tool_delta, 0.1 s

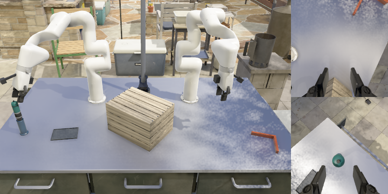R -695 735 1171, -32 90 -31, -70 0 71, 62. L 419 727 1183, 0 100 0, 18 0 -98, 50. Camera 976, 0 53 85, 100 0 0

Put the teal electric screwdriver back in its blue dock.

R499500491500499500500 L500500500
